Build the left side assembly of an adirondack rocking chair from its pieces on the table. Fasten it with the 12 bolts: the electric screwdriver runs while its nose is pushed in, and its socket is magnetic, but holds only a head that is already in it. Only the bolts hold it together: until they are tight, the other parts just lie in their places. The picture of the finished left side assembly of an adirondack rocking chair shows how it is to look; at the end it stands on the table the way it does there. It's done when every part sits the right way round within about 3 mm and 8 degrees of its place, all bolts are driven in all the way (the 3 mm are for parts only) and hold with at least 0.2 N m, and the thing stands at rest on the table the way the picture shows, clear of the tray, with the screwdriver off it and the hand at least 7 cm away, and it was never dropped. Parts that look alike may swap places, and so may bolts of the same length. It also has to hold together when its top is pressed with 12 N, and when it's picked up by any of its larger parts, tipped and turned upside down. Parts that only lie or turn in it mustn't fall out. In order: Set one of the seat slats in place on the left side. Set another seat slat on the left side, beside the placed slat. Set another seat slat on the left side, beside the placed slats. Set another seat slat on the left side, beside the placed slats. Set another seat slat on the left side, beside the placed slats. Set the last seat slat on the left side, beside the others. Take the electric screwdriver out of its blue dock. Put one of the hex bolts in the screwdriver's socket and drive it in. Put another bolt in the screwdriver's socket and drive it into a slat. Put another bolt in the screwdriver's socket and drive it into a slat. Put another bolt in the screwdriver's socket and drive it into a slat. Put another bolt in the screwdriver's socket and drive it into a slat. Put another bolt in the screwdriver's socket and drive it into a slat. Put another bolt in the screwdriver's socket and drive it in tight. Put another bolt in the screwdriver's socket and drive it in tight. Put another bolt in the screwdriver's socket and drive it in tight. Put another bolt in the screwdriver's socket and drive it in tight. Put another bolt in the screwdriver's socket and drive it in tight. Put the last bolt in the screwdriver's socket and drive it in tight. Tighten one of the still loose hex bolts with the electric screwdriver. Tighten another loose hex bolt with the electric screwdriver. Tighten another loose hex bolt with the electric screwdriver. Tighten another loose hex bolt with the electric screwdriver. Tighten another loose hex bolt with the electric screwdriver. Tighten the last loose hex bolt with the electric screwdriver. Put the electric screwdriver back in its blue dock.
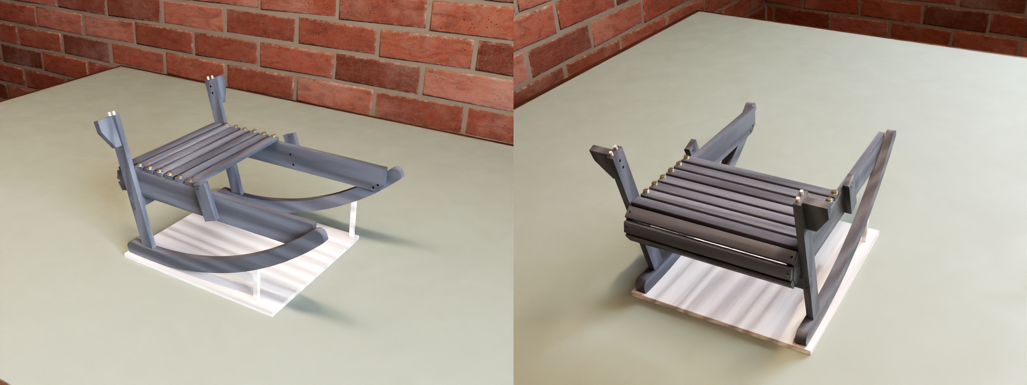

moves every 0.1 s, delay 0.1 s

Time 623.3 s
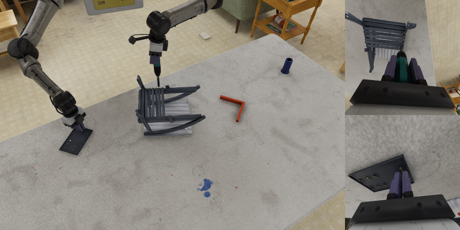C550 R385763449513599493549500587005e326690509 L478690488482598501502500600030e544645545

R501507499500499500500 L500503502
R500505499 L501502500
R500504500 L500501500
R500502500 L500501500
hold
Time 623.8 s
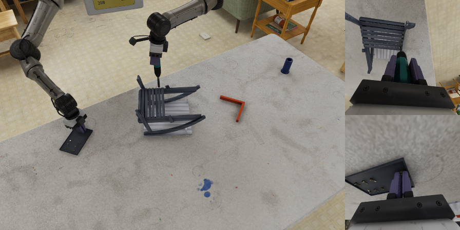C550 R386765449513599493548500588005e328691509 L478692488482598501502500600030e545646546

hold
hold
hold
hold
hold
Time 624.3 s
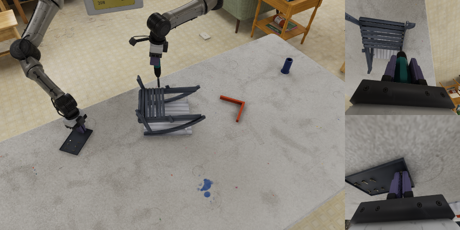C550 R386765449513599493548500588005e328691509 L478692488482598501502500600030e545646546

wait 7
R500501500500500500497
L501499501
hold
L501500501
L501500501
L501501501
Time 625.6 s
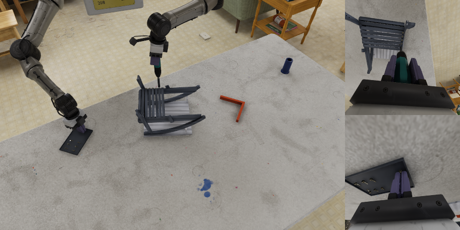C550 R386765449513599493548500588002e328691509 L479693489482598501502500600030e545647546

R500501500500500500507 L500502500
L500502500
hold
L500500500
hold
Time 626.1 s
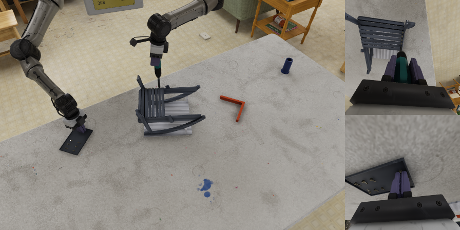C550 R386765449513599493548500588002e328691509 L479694489482598501502500600030e545647546

hold
hold
hold
hold
hold
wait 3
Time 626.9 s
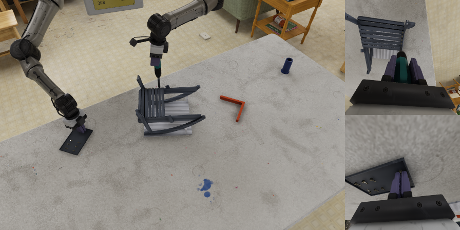C550 R386765449512599493548500588002e328691509 L479694489483598501502500600030e545647546

hold
hold
hold
hold
hold
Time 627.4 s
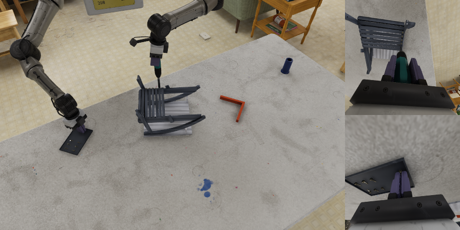C550 R386765449512599493548500588002e328691509 L479694489483598501502500600030e545647546

hold
hold
hold
R500499500 L501501500
R500495501 L501503500
R500488502500501500500 L500505500
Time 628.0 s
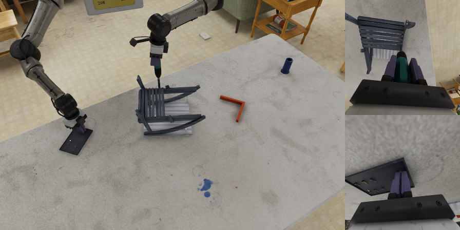C550 R386765449512599493548500588002e328691509 L479694489482598501502500600030e545647546

R501483505502504501500 L500505500500500499500
R502480512506508502500
R504480522509513503500
R506482532513518503500
R507485538516522504500
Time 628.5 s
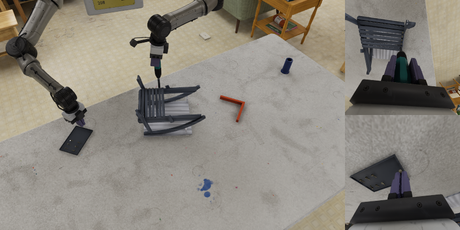C550 R387755456509600501561494579002e324688509 L479694489482598501502499600030e545648546

R509488540518524505500 L500504500
R511490539520526505500
R513491535520527505500e504503499
R514491529520527505500
R515490522520527505500
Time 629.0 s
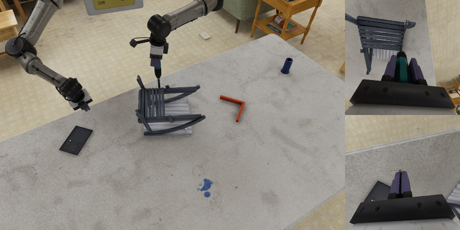C550 R392749475508596527589481542002e324689510 L479694489483598501502499600030e545648546

R517490517520527505500
R519490511519527505500
R521490506519527506500
R522489501519526505500 L500501501
R522489498517524504500 L500499501
